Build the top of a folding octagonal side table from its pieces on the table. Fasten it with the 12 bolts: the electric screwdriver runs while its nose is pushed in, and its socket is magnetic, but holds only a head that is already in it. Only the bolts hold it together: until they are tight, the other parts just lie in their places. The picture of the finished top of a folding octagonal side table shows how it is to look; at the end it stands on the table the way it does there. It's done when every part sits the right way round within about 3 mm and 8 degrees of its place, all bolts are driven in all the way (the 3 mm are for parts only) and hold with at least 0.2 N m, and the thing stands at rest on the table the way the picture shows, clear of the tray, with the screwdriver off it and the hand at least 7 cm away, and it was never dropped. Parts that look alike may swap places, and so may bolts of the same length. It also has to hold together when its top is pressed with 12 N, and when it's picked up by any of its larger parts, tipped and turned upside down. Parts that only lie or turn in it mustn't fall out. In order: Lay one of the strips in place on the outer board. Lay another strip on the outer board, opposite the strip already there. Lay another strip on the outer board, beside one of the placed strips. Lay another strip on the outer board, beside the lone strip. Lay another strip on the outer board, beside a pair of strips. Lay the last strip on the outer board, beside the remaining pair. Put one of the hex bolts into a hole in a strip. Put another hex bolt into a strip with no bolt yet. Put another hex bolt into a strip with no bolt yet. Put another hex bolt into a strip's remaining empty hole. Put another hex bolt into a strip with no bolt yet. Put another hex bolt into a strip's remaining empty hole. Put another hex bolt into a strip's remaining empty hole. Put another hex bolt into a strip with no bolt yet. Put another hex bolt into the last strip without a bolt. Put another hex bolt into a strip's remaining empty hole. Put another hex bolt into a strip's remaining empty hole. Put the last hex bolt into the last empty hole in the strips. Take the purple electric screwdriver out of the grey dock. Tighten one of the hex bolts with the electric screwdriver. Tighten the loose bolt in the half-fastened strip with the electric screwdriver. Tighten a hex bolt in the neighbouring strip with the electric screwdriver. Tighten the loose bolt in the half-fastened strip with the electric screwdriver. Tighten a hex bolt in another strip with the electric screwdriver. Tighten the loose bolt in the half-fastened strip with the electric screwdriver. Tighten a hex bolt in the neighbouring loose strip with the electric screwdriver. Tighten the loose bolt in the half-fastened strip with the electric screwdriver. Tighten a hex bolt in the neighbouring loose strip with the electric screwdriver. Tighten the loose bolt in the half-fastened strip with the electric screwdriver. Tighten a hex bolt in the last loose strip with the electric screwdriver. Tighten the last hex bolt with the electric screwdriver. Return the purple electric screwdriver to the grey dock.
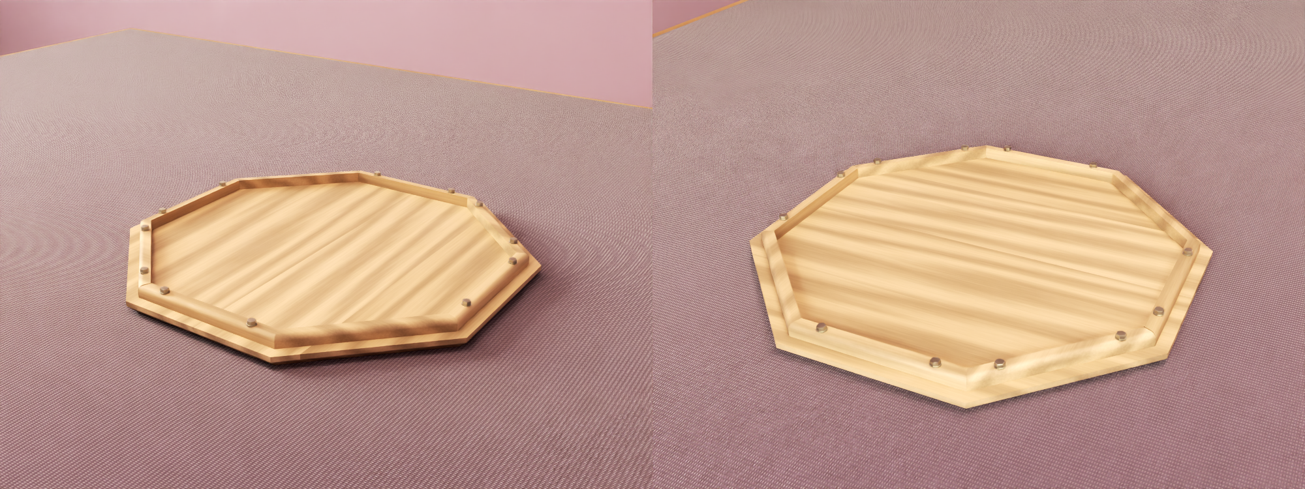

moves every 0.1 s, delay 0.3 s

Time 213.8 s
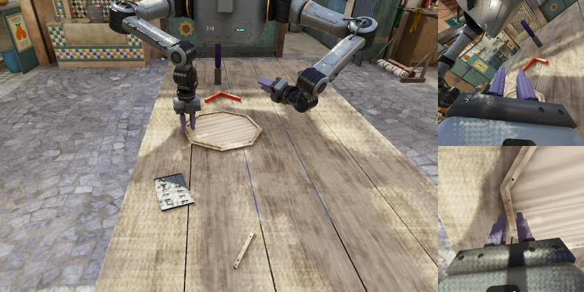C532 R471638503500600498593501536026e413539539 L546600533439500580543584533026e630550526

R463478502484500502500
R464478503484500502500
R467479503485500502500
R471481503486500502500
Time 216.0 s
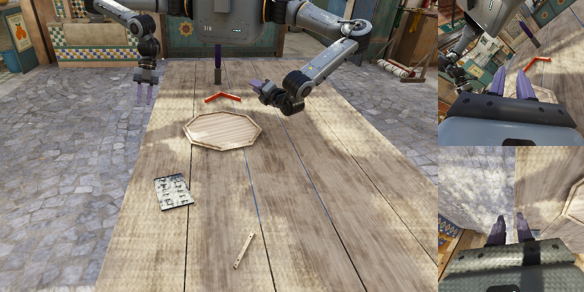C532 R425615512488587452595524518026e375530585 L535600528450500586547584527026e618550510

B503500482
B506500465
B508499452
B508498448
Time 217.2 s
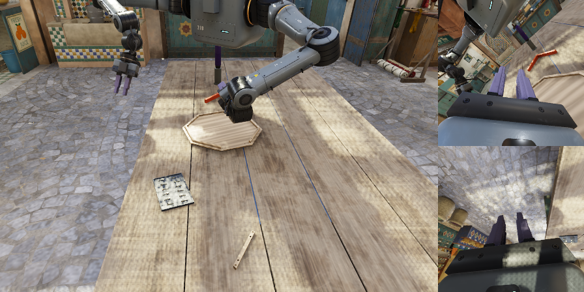C532 R398615536475587457597524490026e370530620 L507600519477500597553584513026e581550479

B506500459
B504500477
B502500489
B503501482
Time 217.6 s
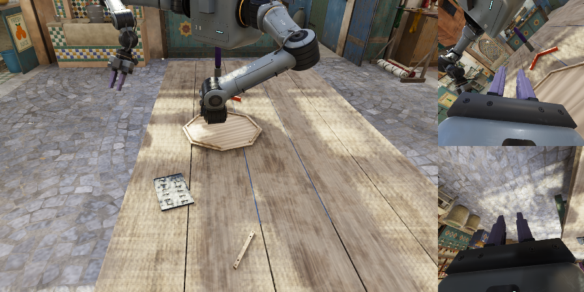C532 R386615551468587461594524476026e372530638 L493600518491500600554584505026e560550467

B505502465
B507502451
B508502447
B507502453
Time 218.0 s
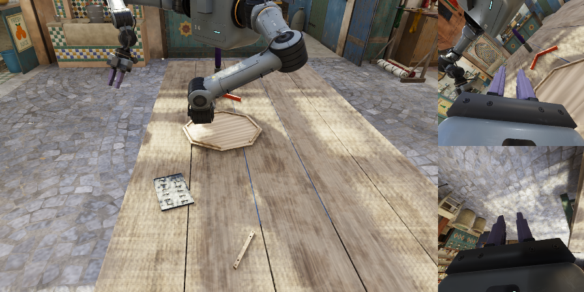C532 R383615558466587464592524470026e374530646 L487600518498500600554584501026e550550463

B505501467
B503501485
B502501487
B503502473
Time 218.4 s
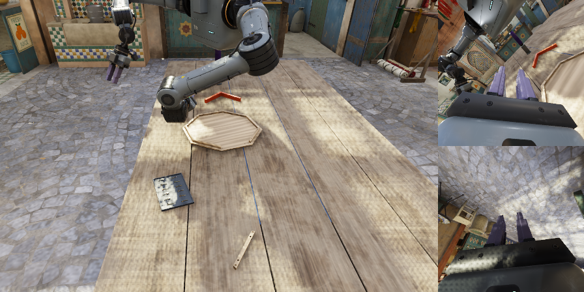C532 R376615574461587469587524456026e381530662 L473600519513500599554584493026e527550455

B506503456
B507503447
B507503449
B506503459
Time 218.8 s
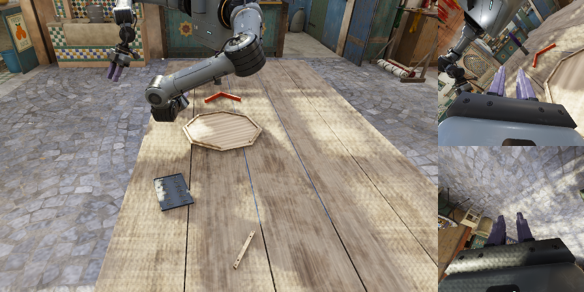C532 R375615581459587472584524451026e384530669 L468600520519500598553584489026e517550452

B503502477
B501501488
B502502482
B504504465
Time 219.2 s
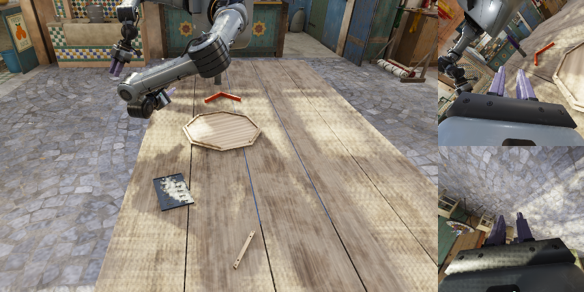C532 R371615598455587478575524439026e395530684 L454600524534500594551584482026e494550449

B506505452
B507505447
B506504452
B504503466
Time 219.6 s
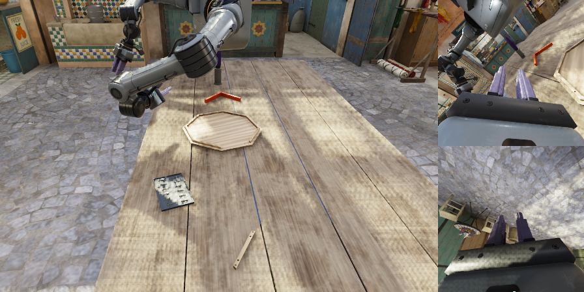C532 R372615606454587481571524434026e401530689 L450600526540500592550584478026e483550449

B502502485
hold
hold
hold
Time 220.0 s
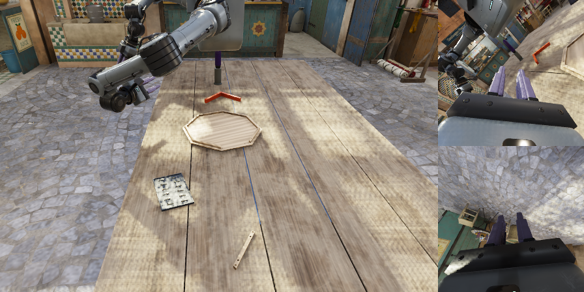C532 R373615622451587488561524424026e414530700 L438600532553500585546584471026e461550450

hold
hold
hold
hold
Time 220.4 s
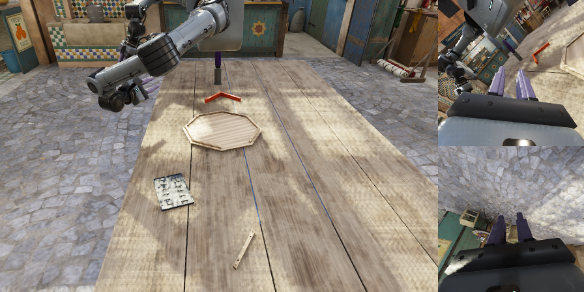C532 R373615621452587488561524424026e414530700 L438600531553500585546584471026e461550450

hold
hold
hold
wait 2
L500500500500500500503
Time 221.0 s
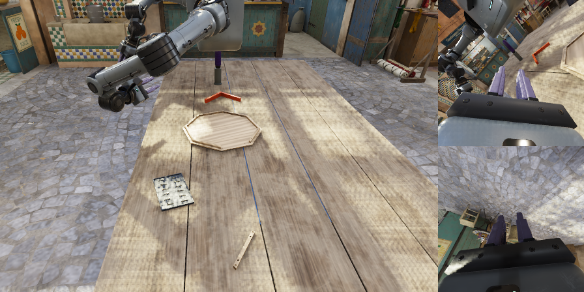C532 R373615622452587488561524424026e414530700 L438600531553500585546584471026e461550450

L499501497499498500500
L497502492498495501500
L496504485496492501495
L494507478493488501500
L495509471491486501500
L497510466490485501500
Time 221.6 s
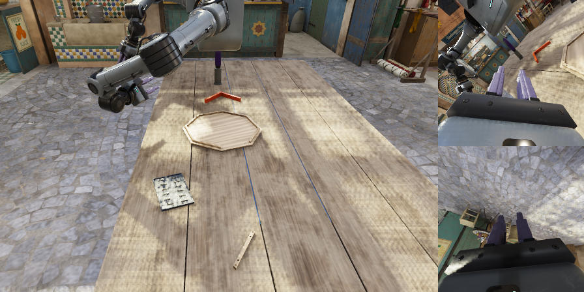C532 R373615622451587488561524424026e414530700 L438600530550502587547584472029e463550449

L500510463489485501500
L503510460489486501500
L505511458488487500500
L507511456487488499500
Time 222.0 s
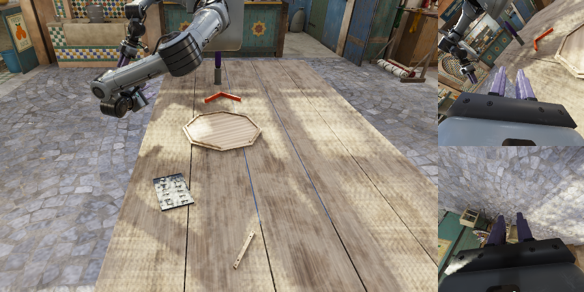C532 R373615622452587488561524424026e414530700 L436604518531514594551581471024e479547444

L511512454486488499500
L514513453486489499500
L516513454486490498500
L516512455486491498500
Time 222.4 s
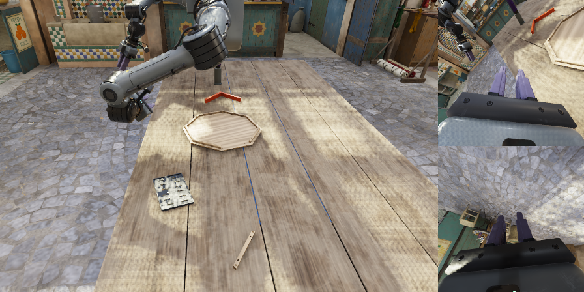C532 R373615622452587488561524424026e414530700 L438608499512532594558575468024e495542441

L517512454486491498500
L519512452487492497500
L520511452487493497500e515497503
L520510453486493498500
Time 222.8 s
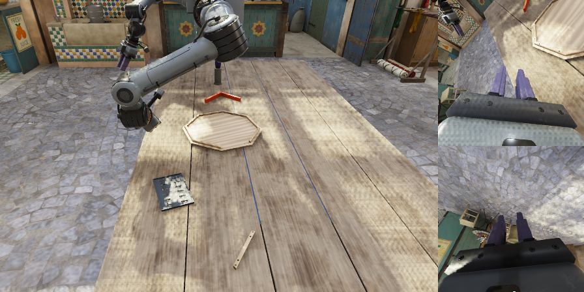C532 R373615622452587488561524424026e414530700 L445614478498551586565566462024e507537441

L522510454486494497500e512490503
L522509455487494497500e507484502
L522510454487495497500
L522511452486495497500
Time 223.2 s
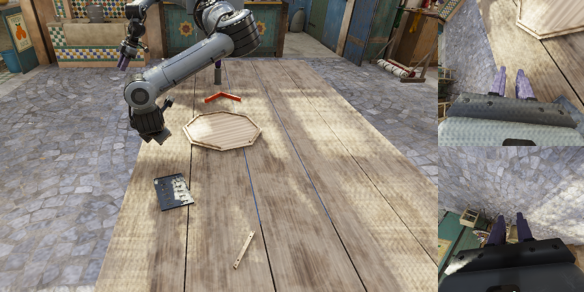C532 R373615622451587488561524424026e414531700 L454619457490568573572555458024e515534443

L523512452486495497500
L525512453486496496500
L526511453486496496500
L526509453486496497500
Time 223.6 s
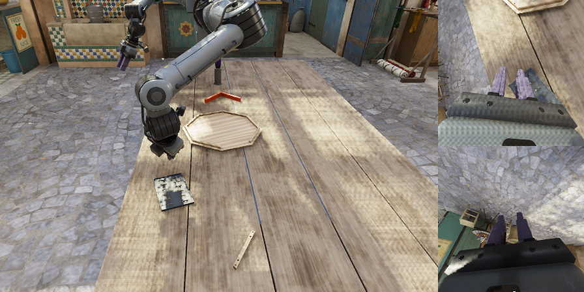C532 R373615622452587488561524424026e414530700 L464623436488582556578543455024e517529444

L528509452486497496500
L528509452486497496500
L525510452486497496500
L523511453485497496500
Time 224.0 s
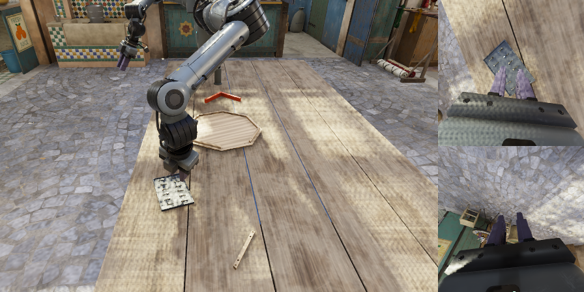C532 R373615622451587488561524424026e414530700 L476627415490592537583529453024e518527444

L522512456486498496500
L522512459487498496500
L516509469489499497500
L510506480492499498500
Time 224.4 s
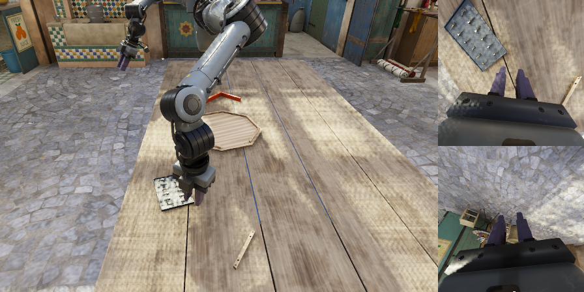C532 R373615622452587488561524424026e414530700 L488631393495598516587513452024e517528444

L505504489
L501501495498500499500
hold
hold
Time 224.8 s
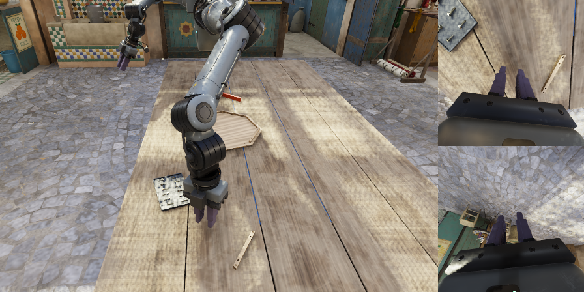C532 R373615622452587488561524424026e414530700 L496635379499600501588501453024e515530443

hold
hold
hold
hold
hold
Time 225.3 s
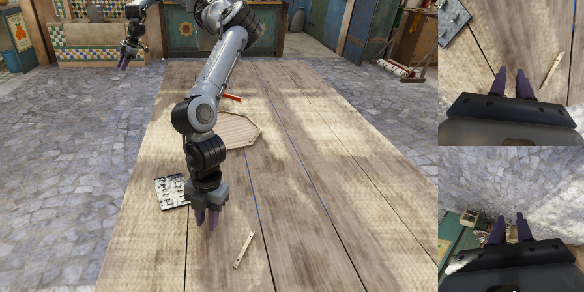C532 R373615622452587488561524424026e414530700 L496635378500600499588499453024e514531443

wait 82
L502501500500500500508
L510502501
L519502501
L530503501
L538503501500501500500
L542504502
